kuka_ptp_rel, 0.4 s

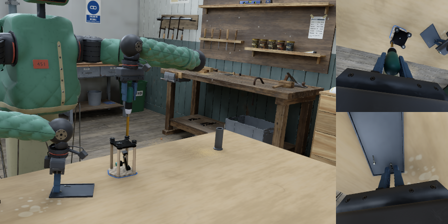R joints 74 47 -97 117 -109 82 9, 630 -168 783, -3 -7 -100, 90 -44 0, 12. L joints 85 51 -77 131 94 -99 81, 574 161 1067, -2 -1 -100, 3 -100 1, 34. Torso joints 674. Camera 1699 -584 1344, -74 63 -24, 64 77 5

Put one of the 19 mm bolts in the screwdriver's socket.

R: PTP_REL {A1 -0.10, A2 -0.08, A3 -0.03, A4 -0.19, A5 -0.08, A6 -0.09, A7 -0.08}
L: PTP_REL {A1 0.05, A2 0.00, A3 0.05, A4 0.02, A5 0.09, A6 -0.05, A7 0.04}
L: GRIP(24.1)
